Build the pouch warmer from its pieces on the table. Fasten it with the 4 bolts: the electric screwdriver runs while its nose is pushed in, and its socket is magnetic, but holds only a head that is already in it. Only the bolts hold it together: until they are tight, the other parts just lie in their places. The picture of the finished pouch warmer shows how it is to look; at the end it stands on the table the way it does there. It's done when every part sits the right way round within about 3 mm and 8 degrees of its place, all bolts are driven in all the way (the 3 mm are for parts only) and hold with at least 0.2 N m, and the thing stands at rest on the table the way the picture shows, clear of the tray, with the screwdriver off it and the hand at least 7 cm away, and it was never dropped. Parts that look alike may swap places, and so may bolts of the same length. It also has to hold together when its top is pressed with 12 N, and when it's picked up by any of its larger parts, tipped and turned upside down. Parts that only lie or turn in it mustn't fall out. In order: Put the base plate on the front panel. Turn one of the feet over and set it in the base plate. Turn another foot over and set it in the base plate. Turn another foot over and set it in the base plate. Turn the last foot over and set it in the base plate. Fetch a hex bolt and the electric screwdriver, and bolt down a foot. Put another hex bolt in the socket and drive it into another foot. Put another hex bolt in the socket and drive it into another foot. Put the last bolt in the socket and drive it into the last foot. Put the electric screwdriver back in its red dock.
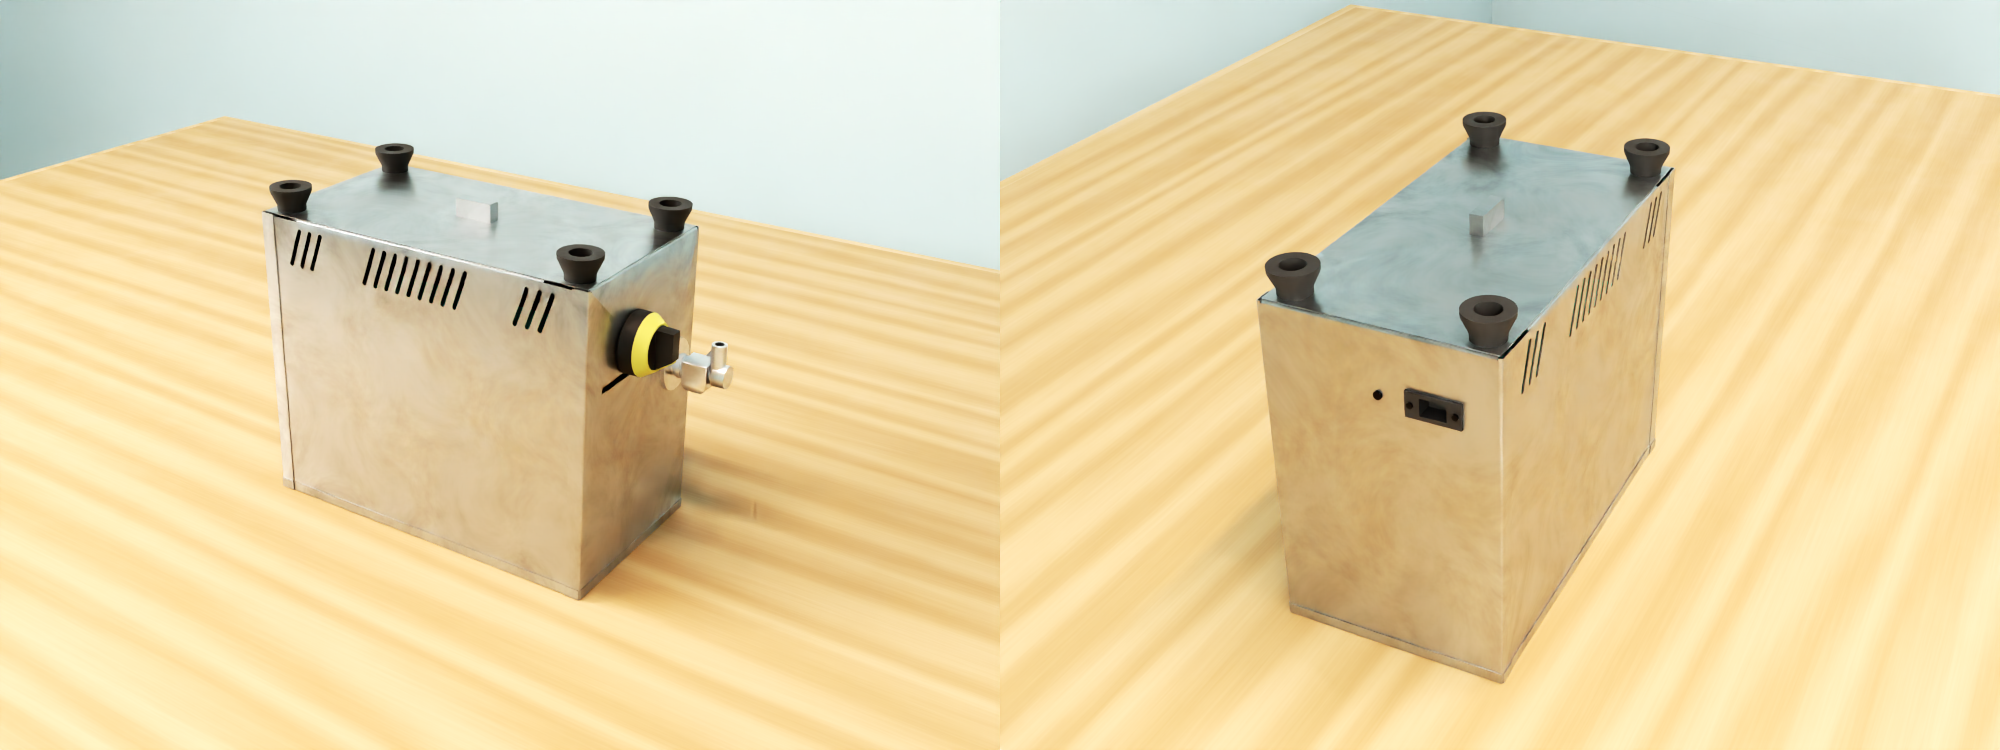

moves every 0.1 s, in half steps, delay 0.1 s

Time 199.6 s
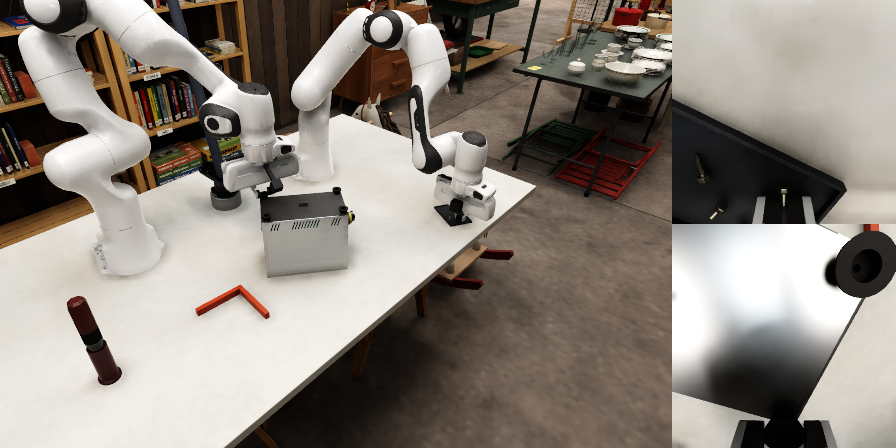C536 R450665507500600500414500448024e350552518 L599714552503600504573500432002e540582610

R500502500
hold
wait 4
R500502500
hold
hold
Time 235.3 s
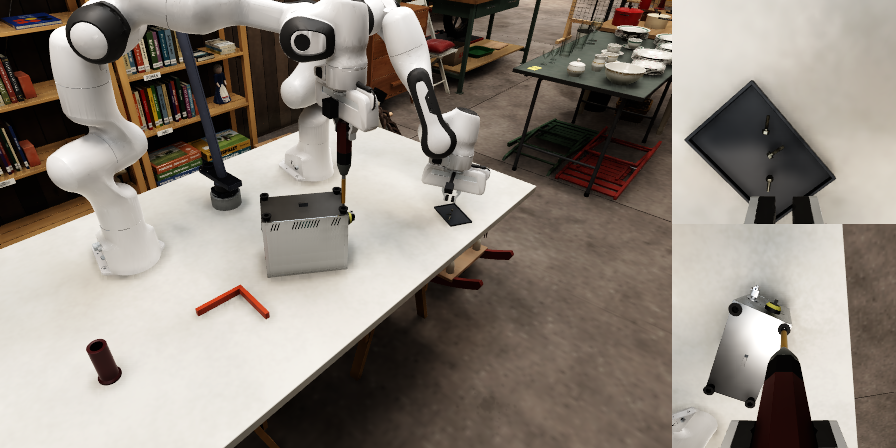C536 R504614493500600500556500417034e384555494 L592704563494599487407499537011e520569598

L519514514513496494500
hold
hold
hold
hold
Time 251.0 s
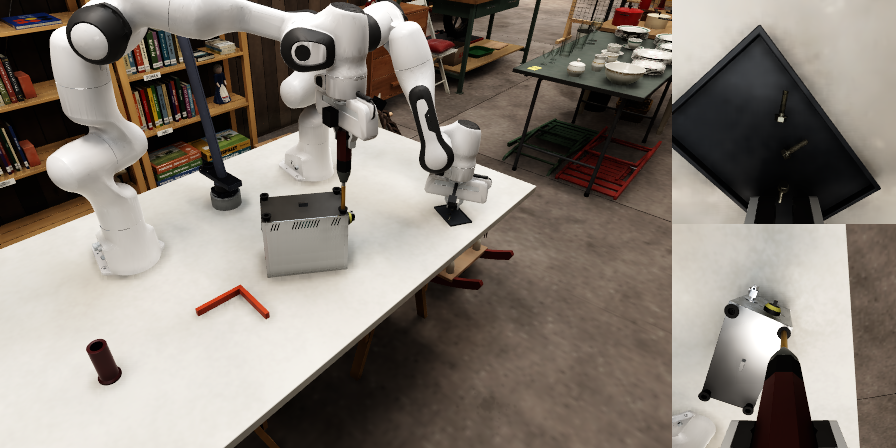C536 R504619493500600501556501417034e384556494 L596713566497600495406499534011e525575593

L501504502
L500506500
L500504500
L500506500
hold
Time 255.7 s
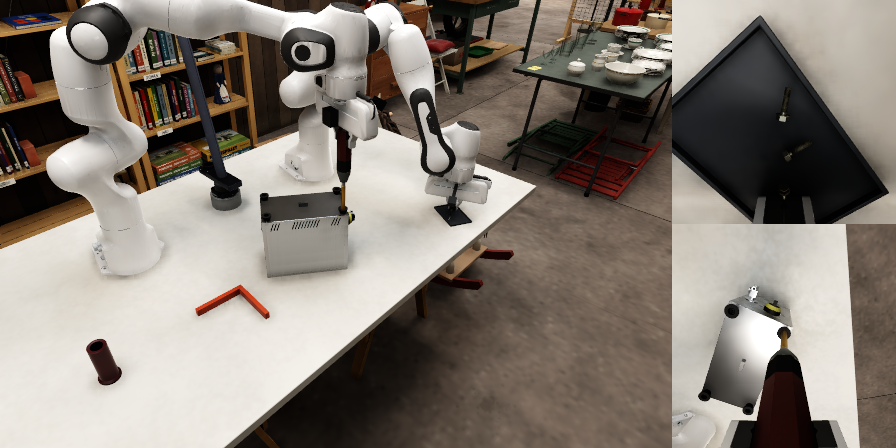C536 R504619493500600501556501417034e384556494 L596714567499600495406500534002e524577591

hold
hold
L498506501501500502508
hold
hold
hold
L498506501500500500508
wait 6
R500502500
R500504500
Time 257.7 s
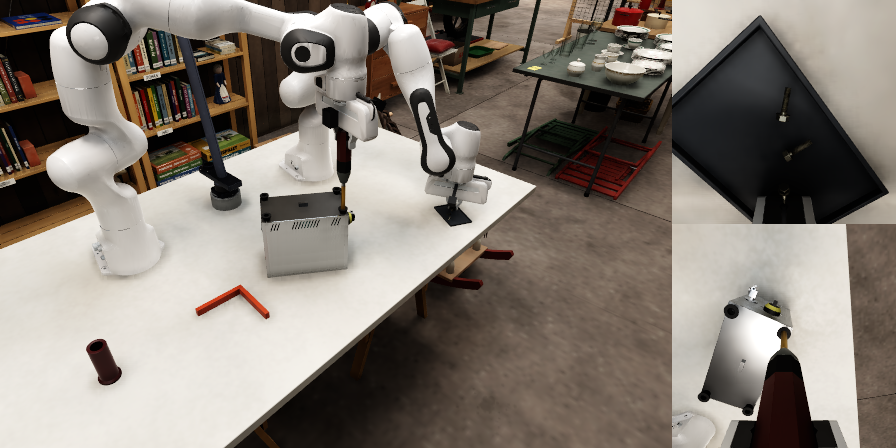C536 R504619493500600500556501417034e384556494 L596714567498600495406500534002e524577591

R500508500
R500508500
R500510500
hold
hold
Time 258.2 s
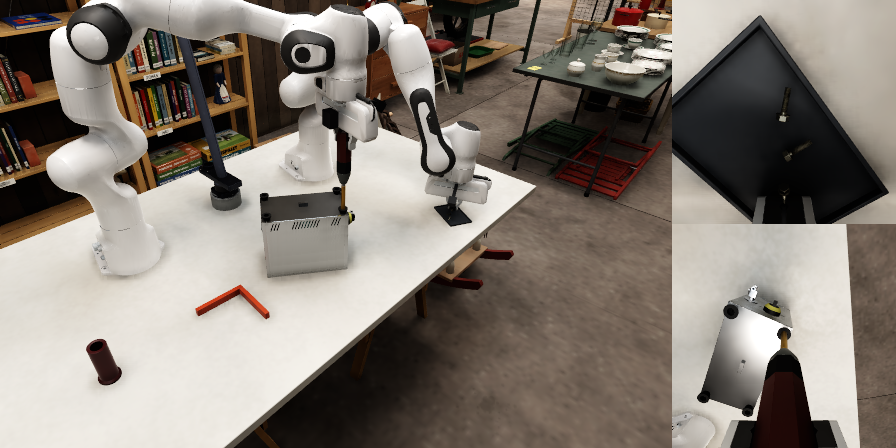C536 R504620493500600500556501417034e384556493 L596714567498600495406500534002e524577591

hold
R500510500
hold
hold
hold
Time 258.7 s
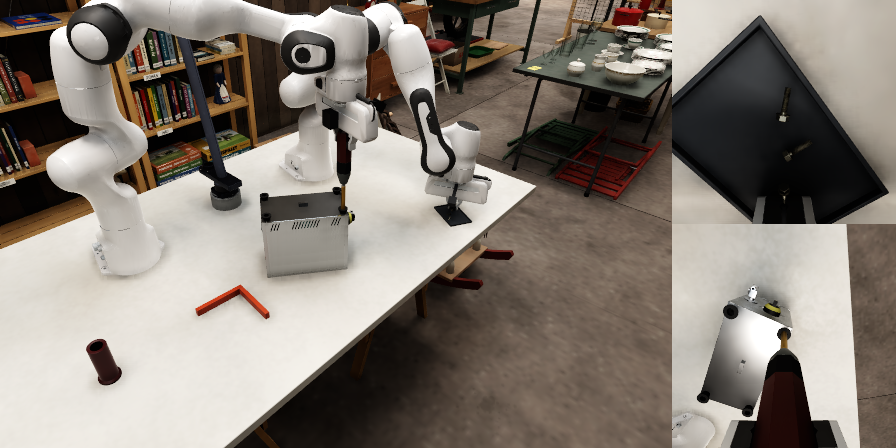C536 R504620493500600500556501417034e384556493 L596714567498600495406500534002e524577591

hold
hold
hold
L497504499
R500510500 L497498499498500501500
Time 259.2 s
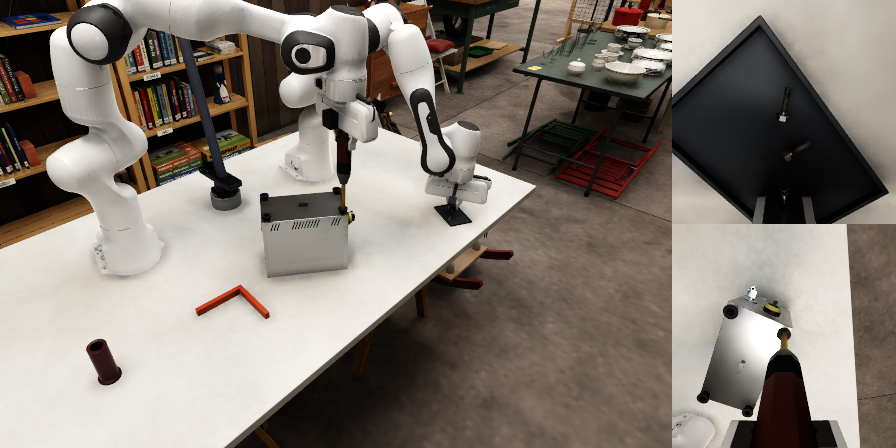C536 R504620493500600500556501417034e384556493 L596714567498600495406500534002e524577591

L493486497497500502500
L490466492492502503500
L482450483485504506500
L467438472475506510500
L452436460468506514500
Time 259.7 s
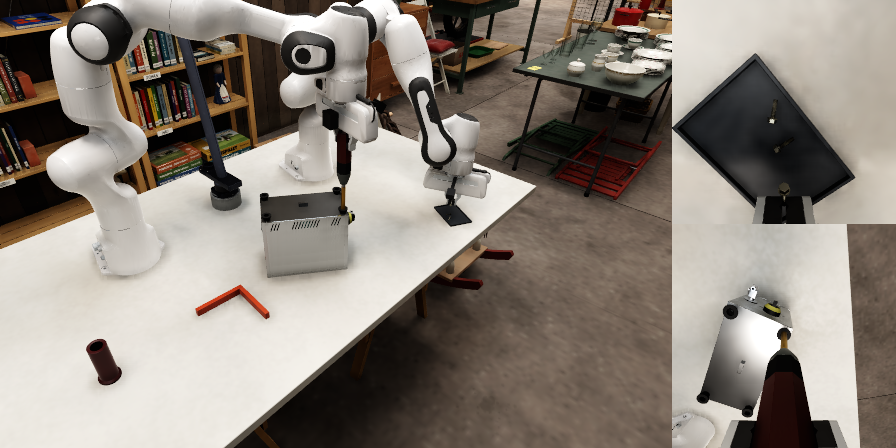C536 R504620493500600500556501417034e384556493 L593706564495599487407500536002e522572595

L442436450463508517500
R500510500 L434440445462510519500
L429440442460510520500
L428442440460510520500
L427446438461510521500
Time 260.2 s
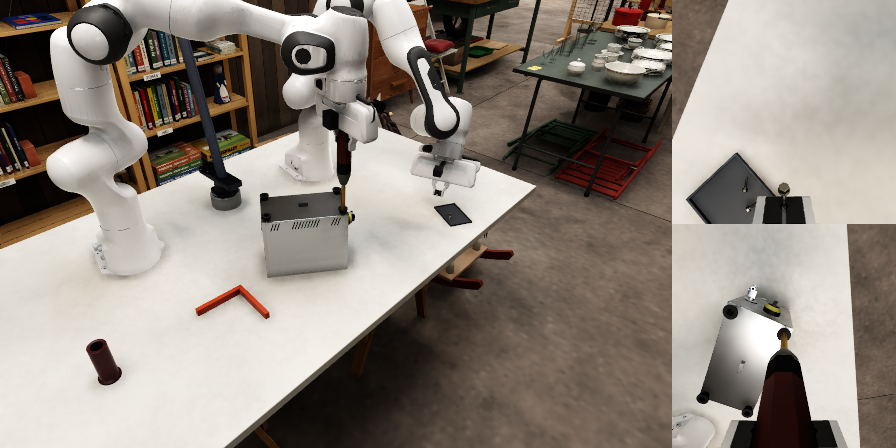C536 R504621493500600500556501417034e384556493 L576690551480588457410500543002e514562606

L426448437461510521500
R500510500 L425448435462510523500
L425448435462510523500
L423452436461510524500
L423454436461510524500
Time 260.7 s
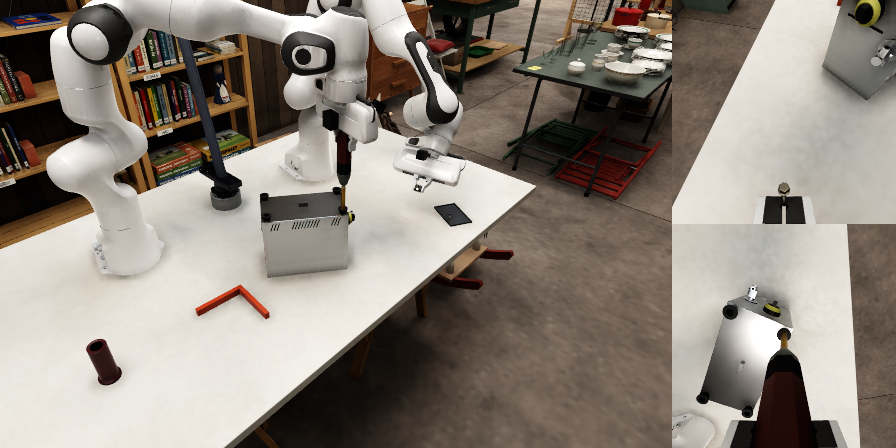C536 R504621493499600500556501417034e384556493 L556676534461564434414500551002e507557610

L423454436462510526500
L424452438464510525500
L424456441464510525500
R500510500 L426458441464510525500
L431462445466510525500
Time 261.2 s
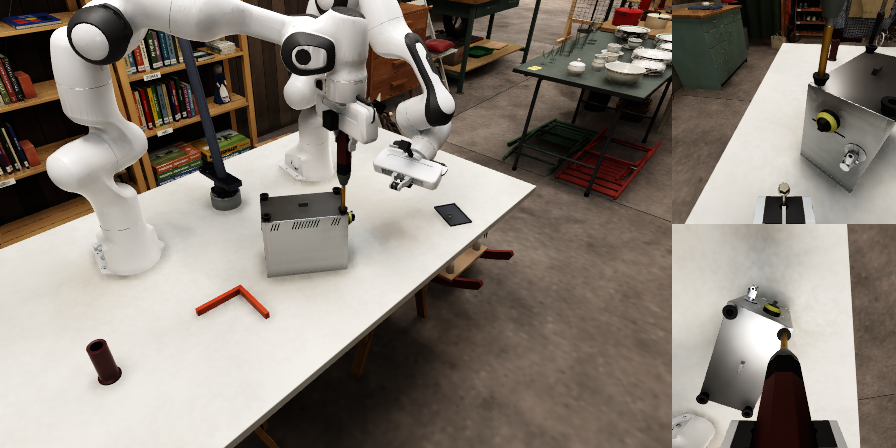C536 R504621493499600500556501417034e384556493 L536664518445530422419500558002e506557609

L443464452471508522500
L455472463480506516500
L469482475486504512500
L482492488
L495498496
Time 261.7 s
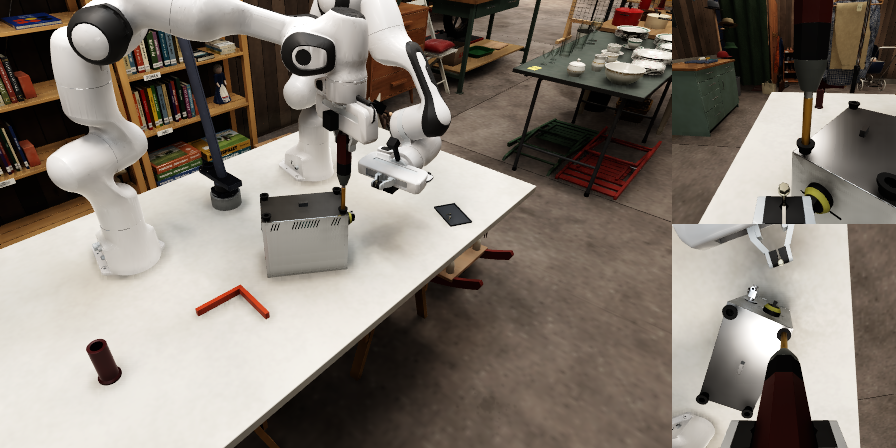C536 R504621493499600500556501417034e384556493 L524657508438506422422500563002e508559605

R500510500
hold
hold
hold
hold
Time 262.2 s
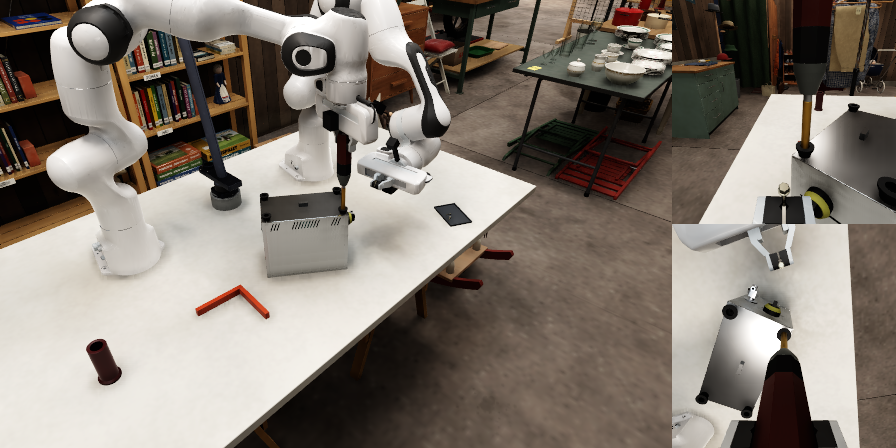C536 R504621493499600500557501418034e384556493 L524657508438506422422500563002e509560605

hold
hold
hold
hold
R500510500
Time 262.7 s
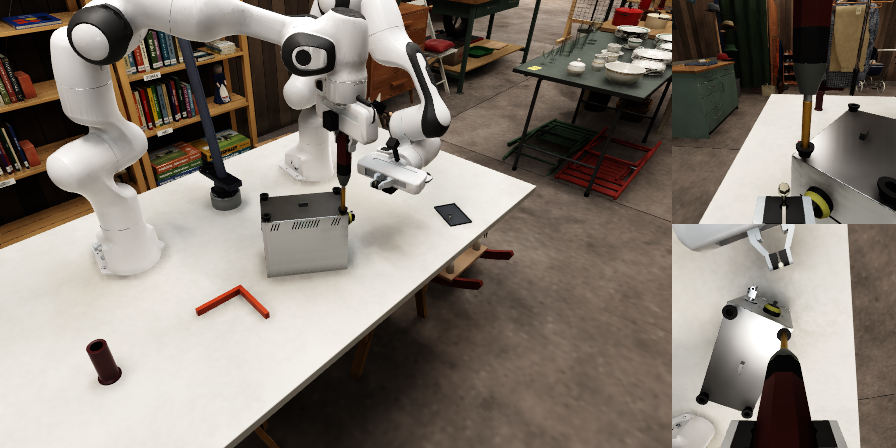C536 R504621493499600500556501417034e384556493 L524657508438506422422500563002e509560605

hold
hold
hold
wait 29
R499508498
R499504498
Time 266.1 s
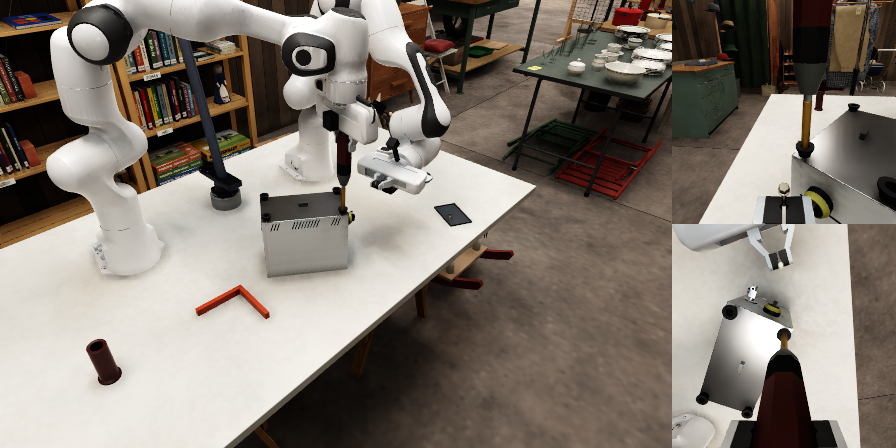C536 R504621493499600500556501417034e384556493 L524657508438506422422500563002e509560605

R500496500
R500488500
R501478502
R505464504
R518448512
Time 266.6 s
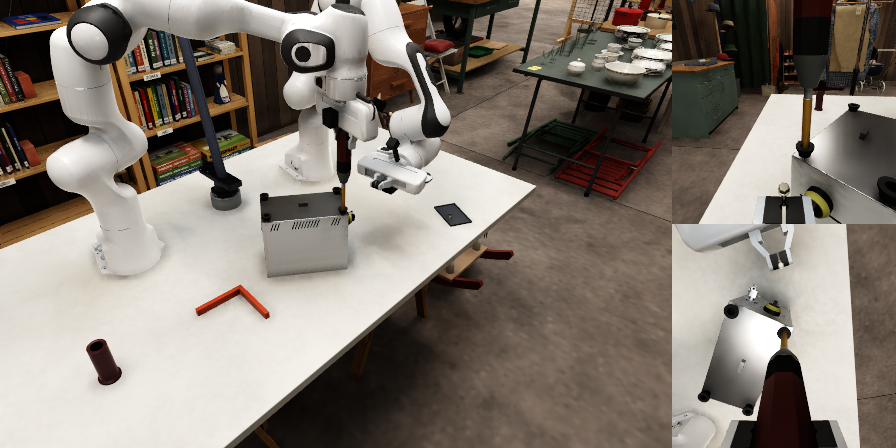C536 R504618493500600500556501417034e384556493 L524657508438506422422500563002e509560605

R532444522
R548440535
R562438545
R570448550
R569464548
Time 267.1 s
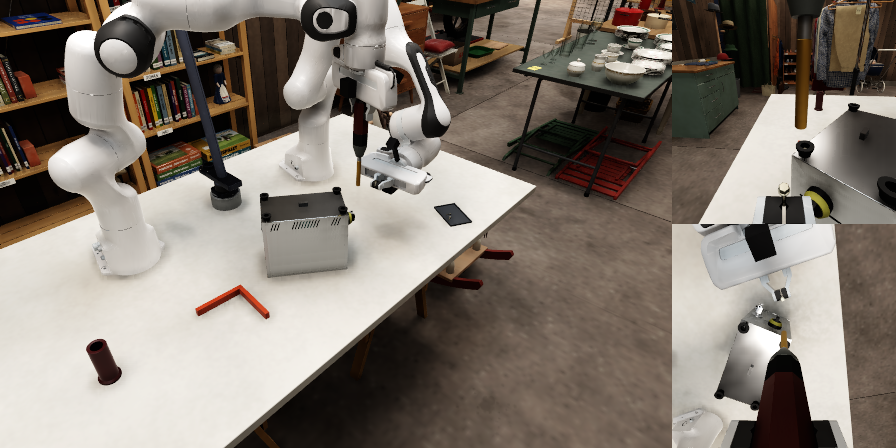C536 R515603501499600500556500417034e394560493 L524657508438506422422500563002e509560605

R554486541
R539500529
R523504516
R512506507
R503504501
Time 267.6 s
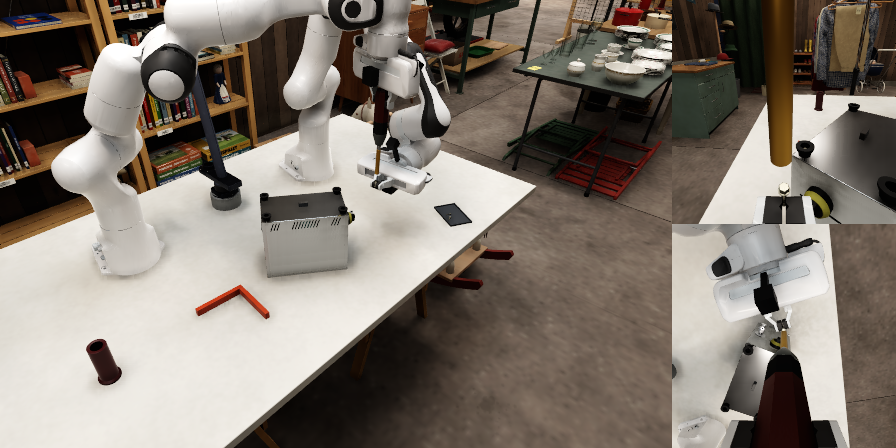C536 R526602509499600500556501417034e410573495 L524657508438506422422500563002e509560605

R500502500
hold
hold
R500498500 L500500500
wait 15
R497500499
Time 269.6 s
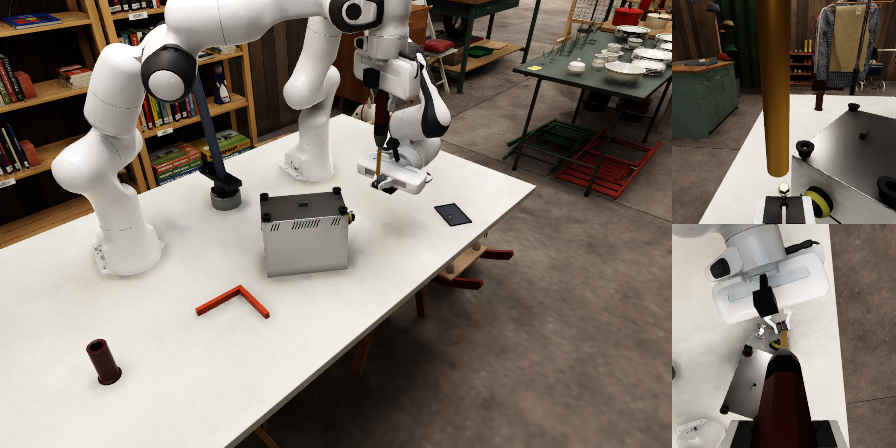C536 R526603509500600500556500417034e410573495 L524657508438506422422500563002e509560605

R494508499
R494514499
R496514501
R496510501
R497504499
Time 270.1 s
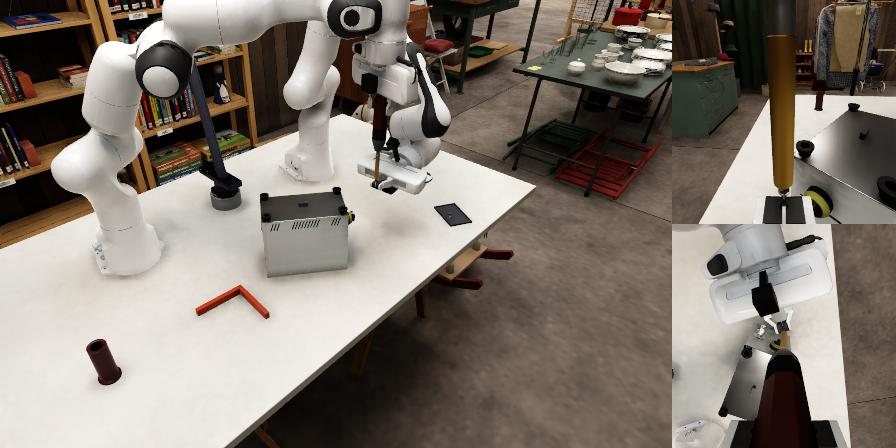C536 R525606509500600500556500417034e408571494 L524657508438506422422500563002e509560605

R499504498
R500504500
R500504500
R500504500 L500498500
R500506500
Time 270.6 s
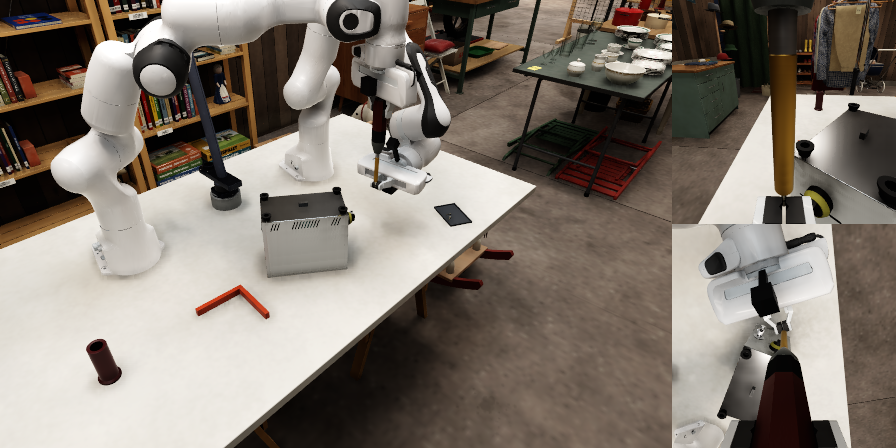C536 R525607508500600500556500417034e407570494 L524657508438506422422500563002e509560605

R502508499
R500506500 L500498500498500501508
R500508500
R500506500 L500498500500500500500
R500508500
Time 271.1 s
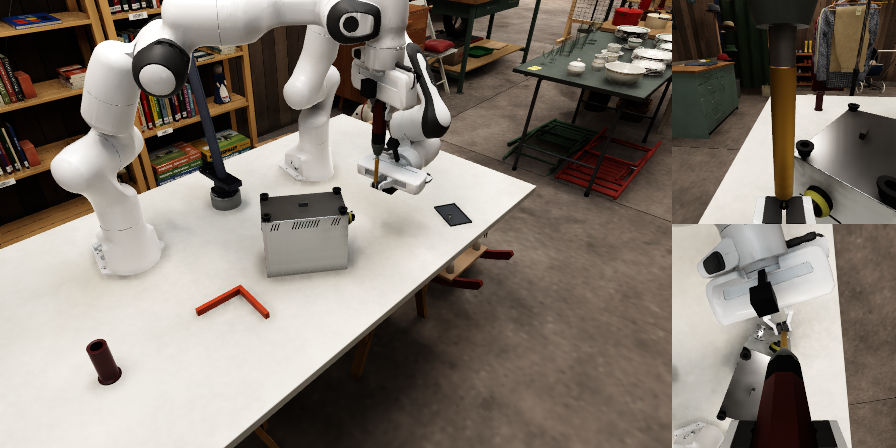C536 R525608508500600500556500417034e407570494 L524657508438506422422500562003e509560605

R500510500
R500510500
hold
R502508499
R502506499
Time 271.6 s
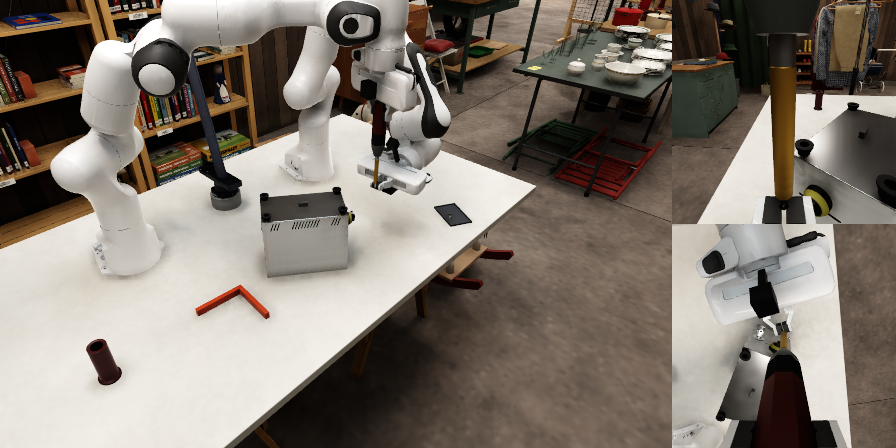C536 R525609509500600500556500417033e407570494 L524658508437506422422500563003e509560605

R502504499
R500500500
R500500500
R500498500
hold
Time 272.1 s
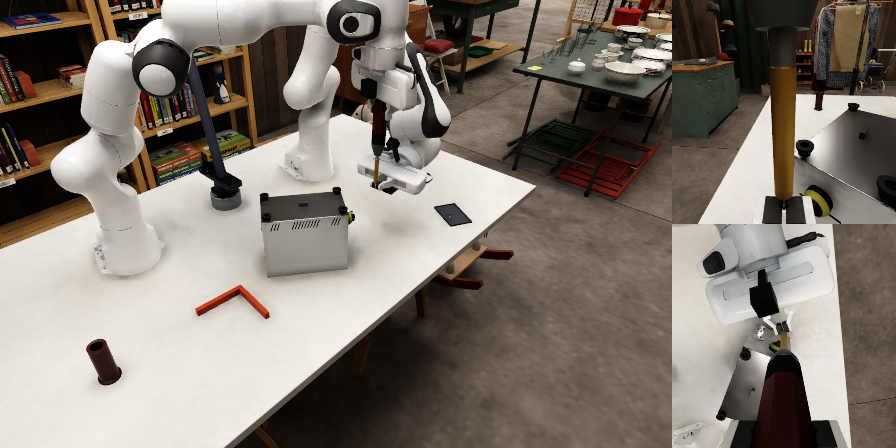C536 R525608508500600500556500417034e407570494 L524657508438506422422500563003e509560605

hold
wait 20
L500498500500500500516
hold
hold
L500502500
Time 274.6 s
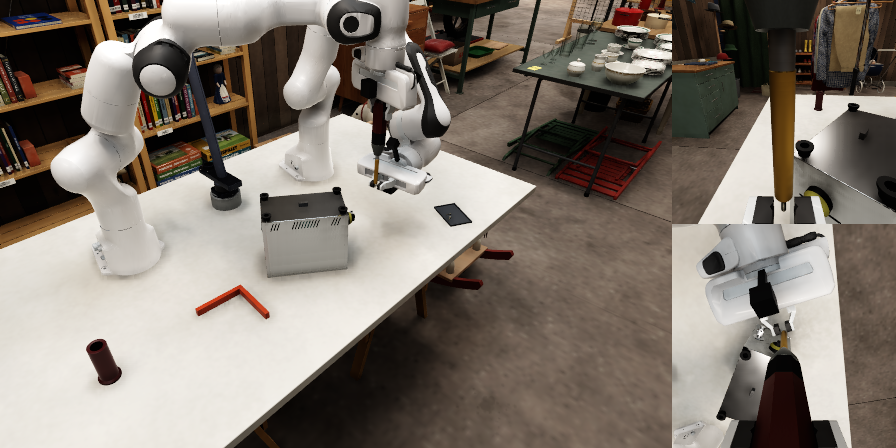C536 R525609508499600500556501417034e407570494 L524657508438506422422500563018e509560605

L501502502
L507500507
L515500514502502499500
R500492500 L525504526503508498500
R500484500 L533510535507518493540
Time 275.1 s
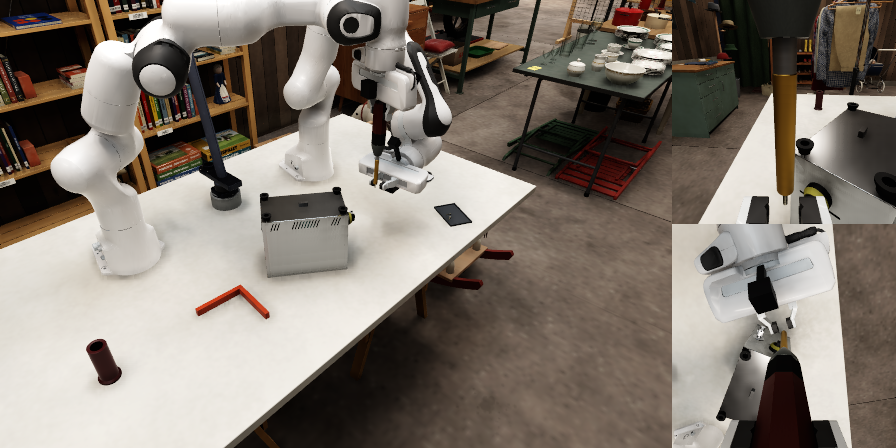C536 R525609508500600500556500417034e407570494 L526657509437507422422500563019e509560605

R498476501 L544522540513530487540
R491470501 L551532543517544479540
R476470507 L557542546521554474540
R457474515 L561546548521560467539
R434488520 L564550551519564463500
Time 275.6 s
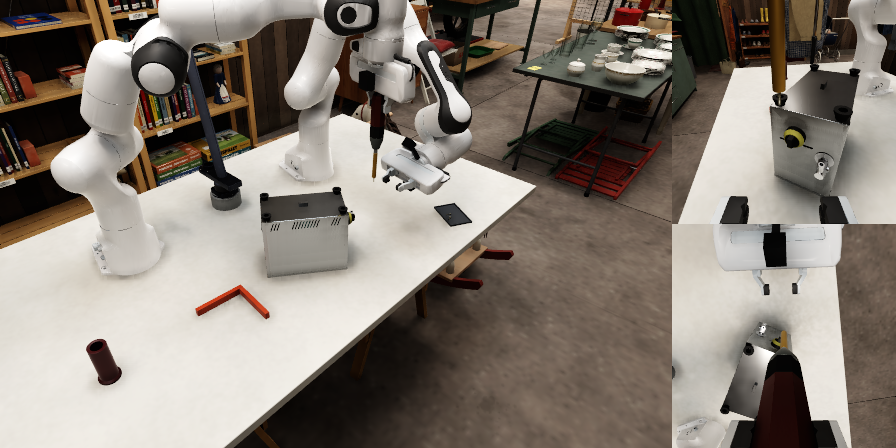C536 R523603509500600500556500417034e406569494 L537663520419525446445501583052e517564604

R421506522 L565550550515564461500
R417524524 L567552549509564460500
R426536523 L566550547505564461500
R445538518 L566550547502562460500
R465534512 L567548546496562459500
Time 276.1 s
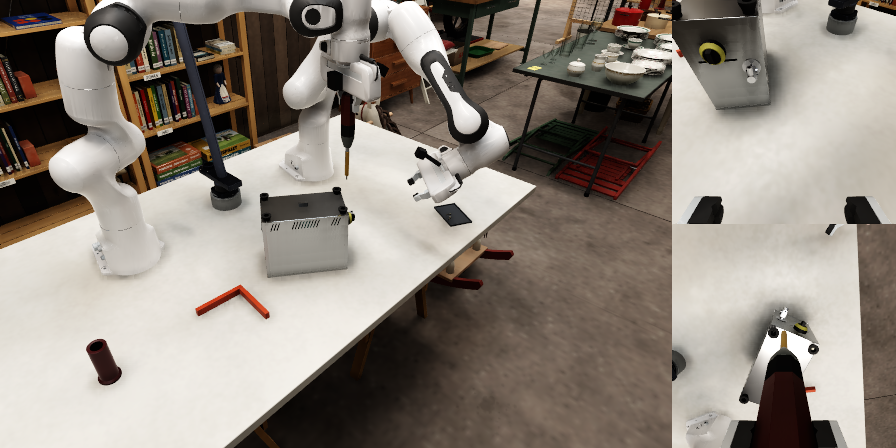C536 R504607515500600500556500417034e385556498 L555676533418557498499501600076e526574596

R484526508 L571548544492564460500
R495520503 L571546544488564460500
R500516500 L571544541481564462500
R502512499 L570542540478564464500
R502508499 L572544538475562466500
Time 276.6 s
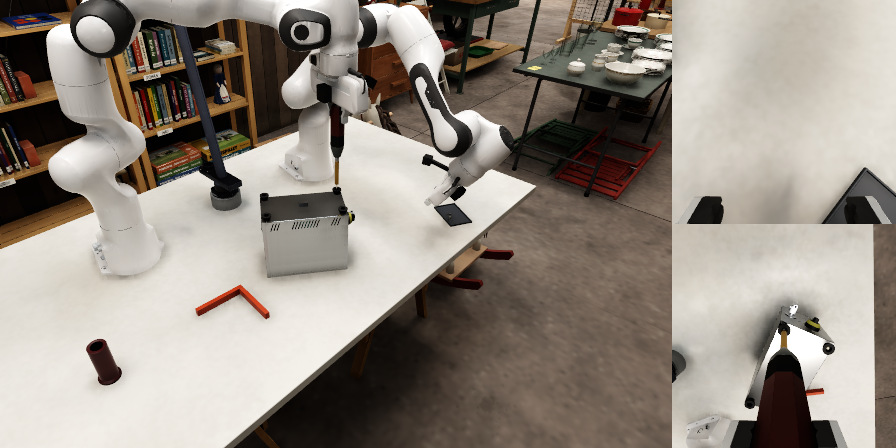C536 R499615517500600500556501417034e381554499 L573688545451582529553501585076e525575594

L570548540472562469500
R499500498 L570548540468562474500
L562544535465560477500
R500498500 L560540535466556482500
L551532529469548487500
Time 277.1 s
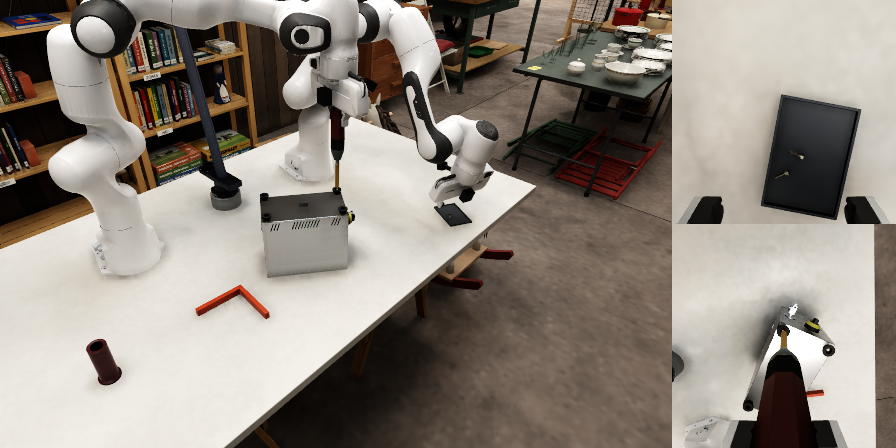C536 R500616516500600500556500417034e381554499 L591700555488597521590502544076e526573599

L536526521477534491500
L523516513484522494500
L511508505
hold
hold
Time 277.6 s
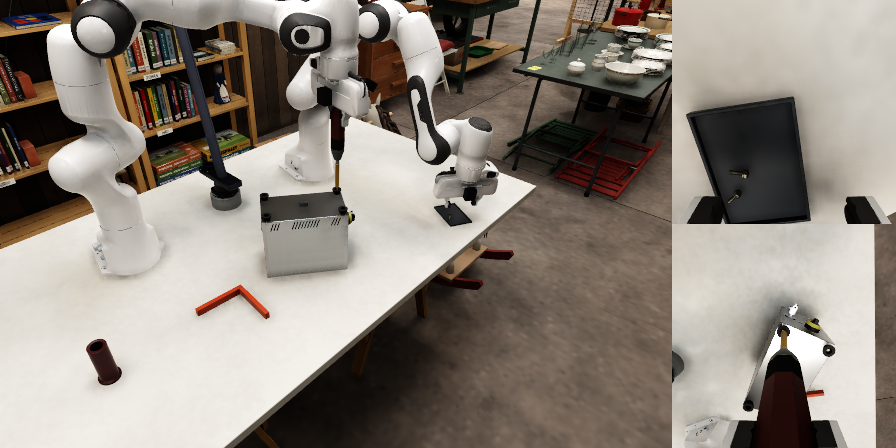C536 R500616516500600500556500417034e381554499 L600706560499600506599501516076e531575605

hold
hold
L500500500
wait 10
R498498501
hold
hold
hold
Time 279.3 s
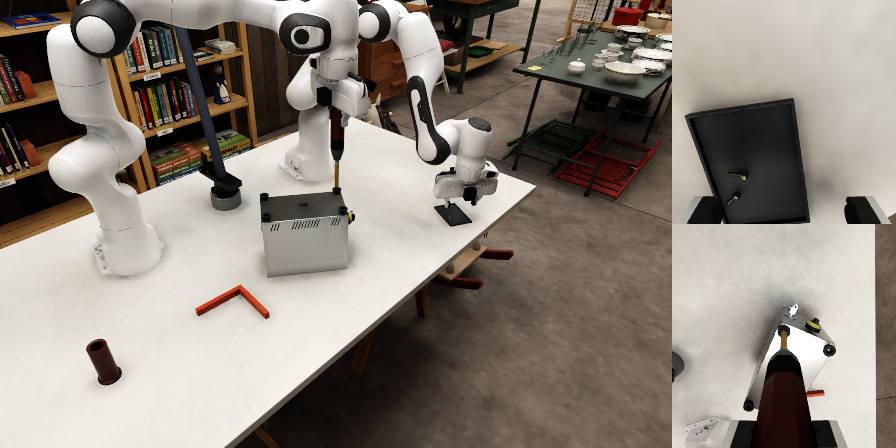C536 R499616517500600500556500417034e381554499 L600706560499600505599500517076e531575605

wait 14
R500500500
R500502500
hold
R500500500
R500500500
R500502500
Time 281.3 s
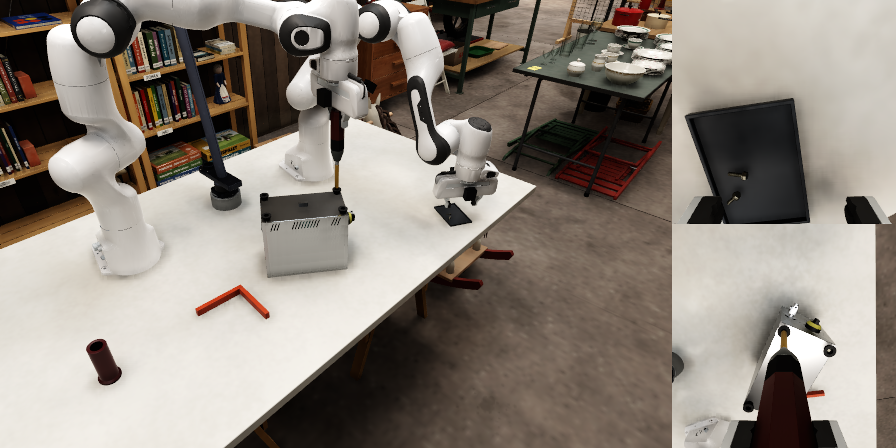C536 R499617517500600500556500417034e381554499 L600706560499600505599500517076e531575605

hold
R500502500
R500502500
R500504500
R500504500
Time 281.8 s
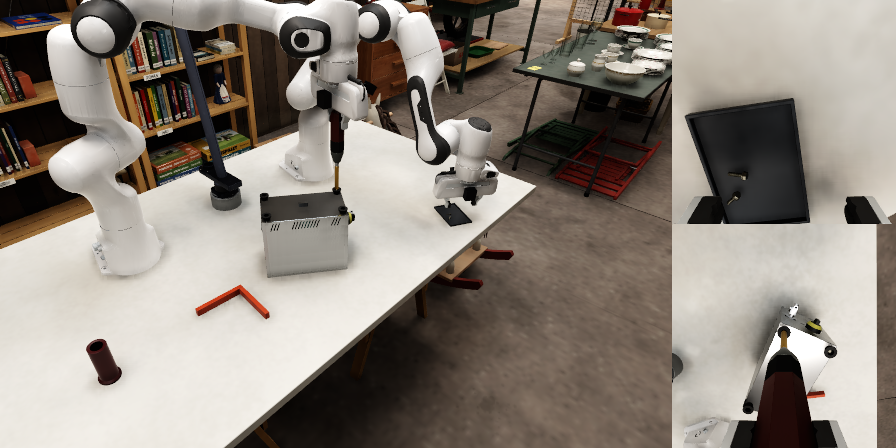C536 R499618517500600500556500417034e381554499 L600706560499600505599500517076e531575605

R500504500
R500504500
R500504500
hold
hold
R500504500
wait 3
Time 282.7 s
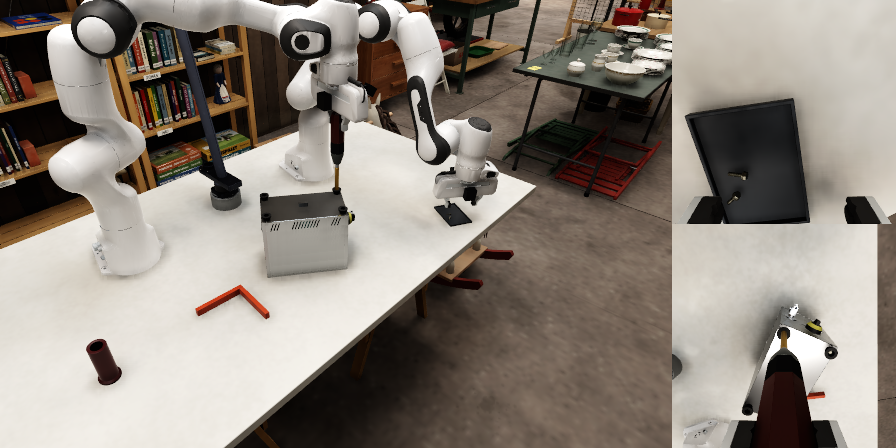C536 R500619517499600500556500417034e381554499 L600706560499600505599500517076e531575605

hold
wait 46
L499504498497500499500
L501508497
L501514497494502499500
L499514496494502499500
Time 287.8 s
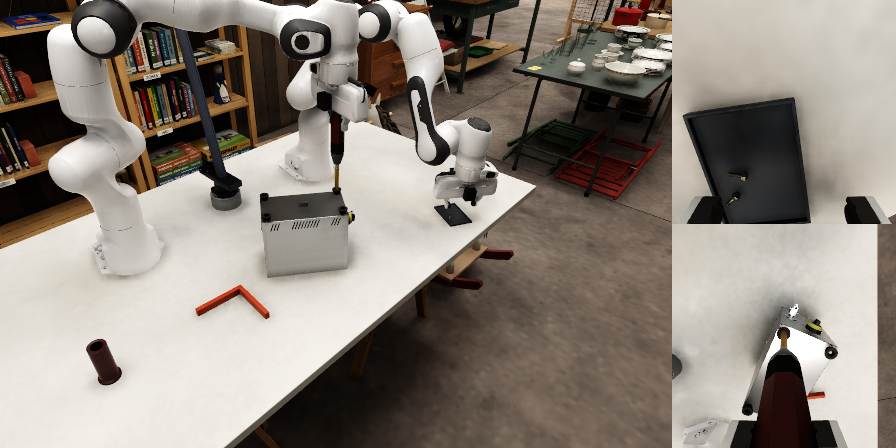C536 R500619517500600500556500417034e381554499 L600707560499600504599500516076e531575605

L499516498494500499500
L501514497
L500514500497500499500
L499510498
L498508501
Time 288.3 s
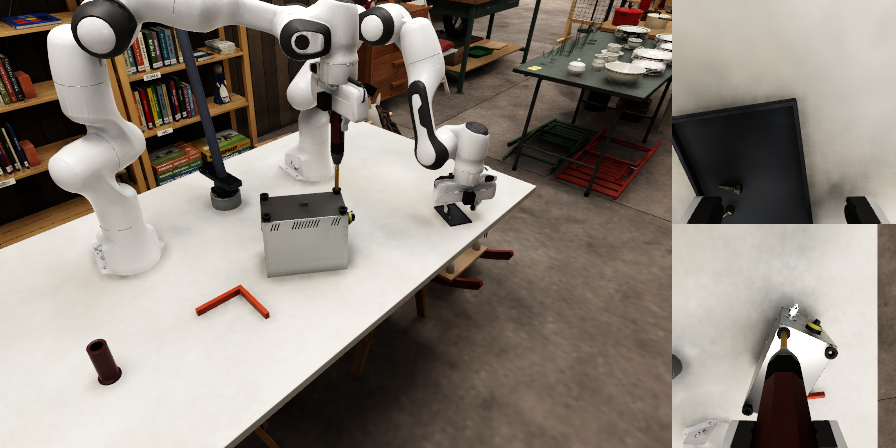C536 R500619517500600500556500417034e381554499 L600711559500600500599500516076e534577605

L498506501
L498504501
L500504500
hold
L499502498
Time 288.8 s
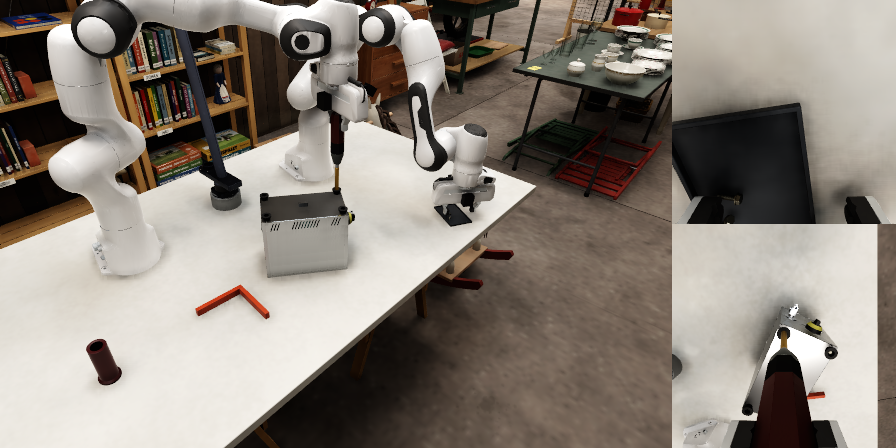C536 R500619517500600500556500417034e381554499 L599712559500600500599500516076e534578605

L499502498
hold
hold
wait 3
L500498500
L500496500
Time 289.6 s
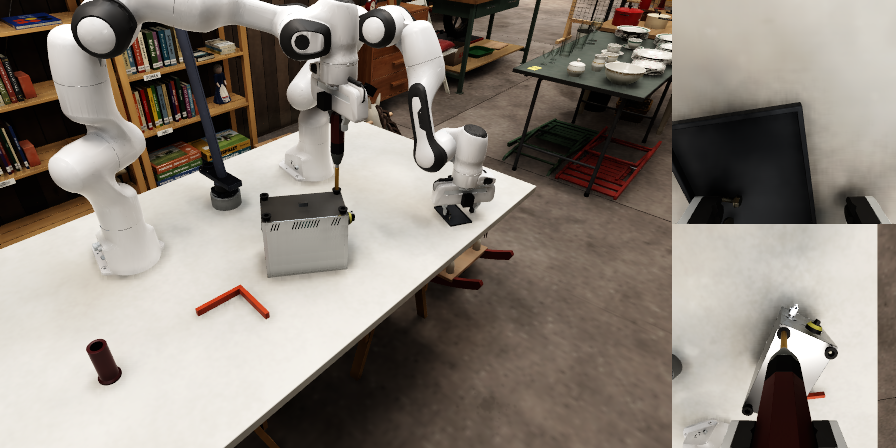C536 R500619517499600500556500417034e381554499 L599713559500600500599500516076e534578605

hold
hold
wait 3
L500500500500500500497
L500500500500500500508
hold
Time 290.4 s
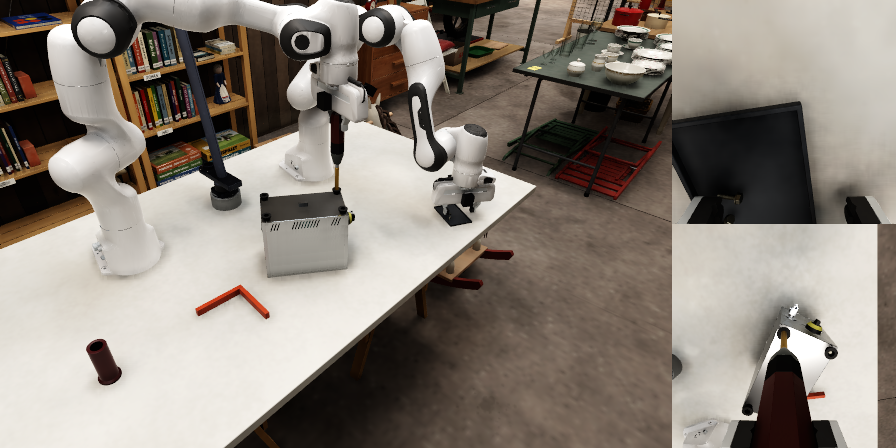C536 R500619517500600500556500417034e381554499 L599712559500600500599500516074e534578605

L500500500500500500497
hold
hold
L500500500500500500497
hold
L500500500500500500497
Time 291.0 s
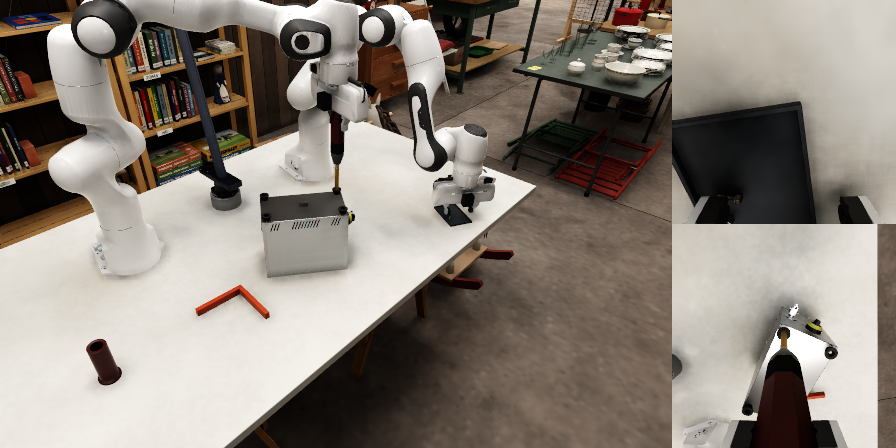C536 R500619517500600500556500417034e381554499 L599712559500600500599500516068e534578605

hold
L500500500500500500497
hold
L500500500500500500497
hold
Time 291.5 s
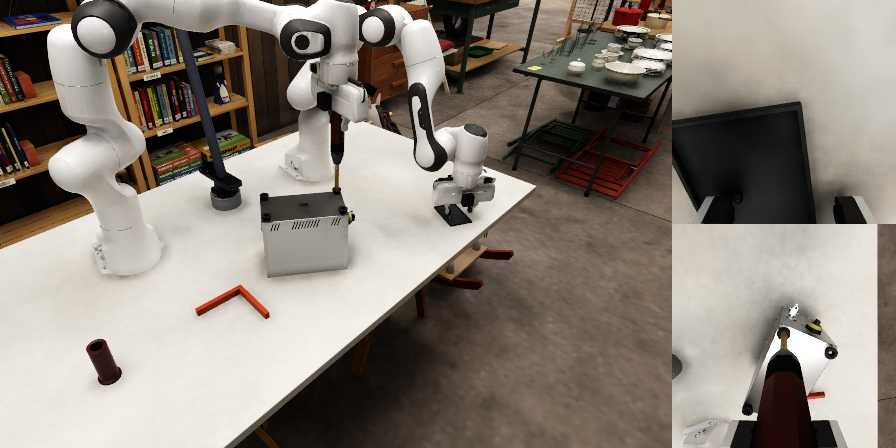C536 R500619517500600500556500417034e381554499 L599712559500600500599500516062e534578605

L500500500500500500497
hold
L500500500500500500497
hold
L500500500500500500497
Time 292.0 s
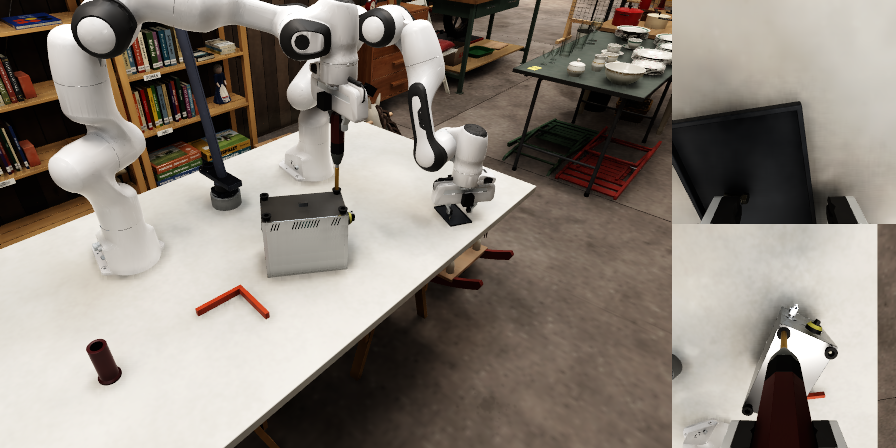C536 R500619517499600500556500417034e381554499 L599712559500600500599500516053e534578605

hold
L500500500500500500497
hold
L500500500500500500497
hold
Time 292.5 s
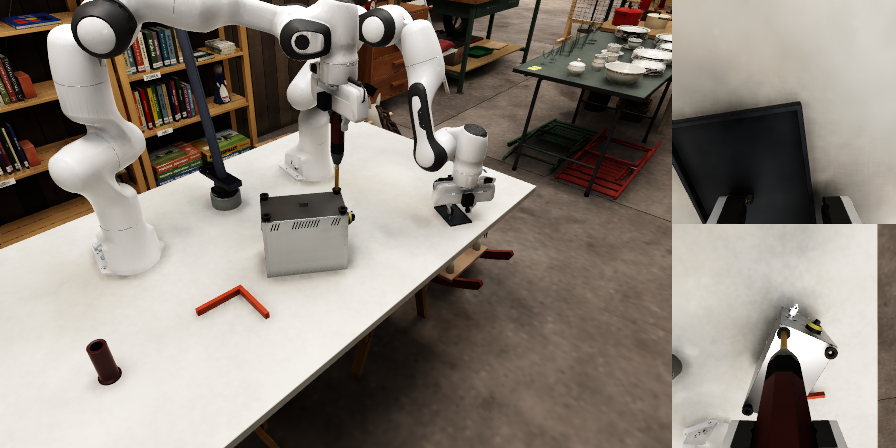C536 R500619517499600500556500417034e381554499 L599712559500600500599500516047e534578605

L500500500500500500497
hold
L500500500500500500497
hold
L500500500500500500497
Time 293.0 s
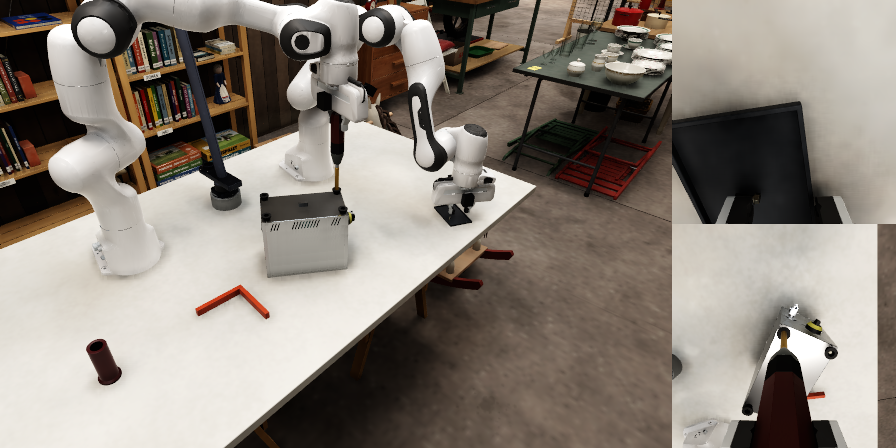C536 R500619517500600500556500417034e381554499 L599712559500600500599500516038e534578605

hold
L500500500500500500497
hold
L500500500500500500497
hold
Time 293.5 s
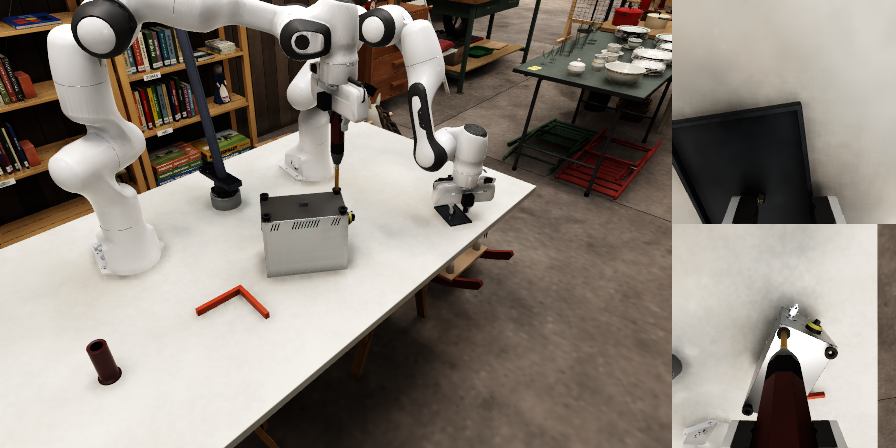C536 R500619517500600500556500417034e381554499 L599712559500600500599500516032e534578605

L500500500500500500497
hold
L500500500500500500497
hold
L500500500500500500497
